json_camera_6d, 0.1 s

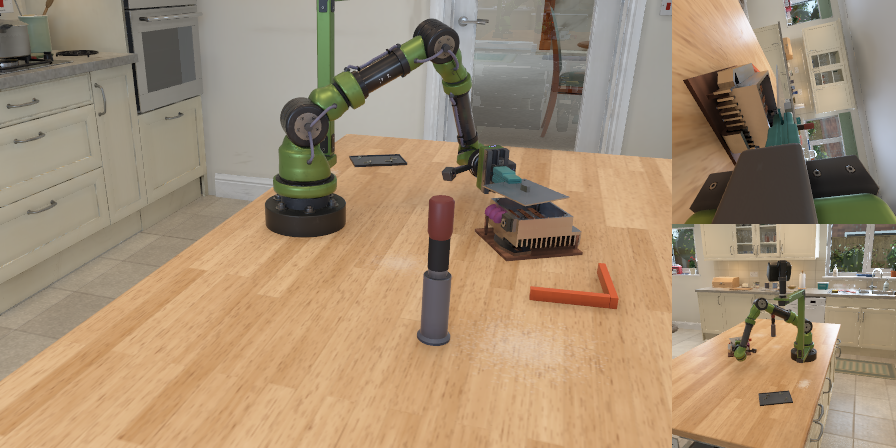R 356 -83 1277, 19 36 -91, 0 -93 -36, 2. Camera 485, 0 -93 -36
{"arm": {"position": [0.356, -0.083, 1.277], "rotation": [0.982, -0.067, 0.176, 0.002, -0.931, -0.364], "gripper": 0.002}}

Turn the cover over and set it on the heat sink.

{"arm": {"position": [0.356, -0.073, 1.281], "rotation": [0.982, -0.065, 0.178, 0.004, -0.931, -0.365], "gripper": 0.001}}
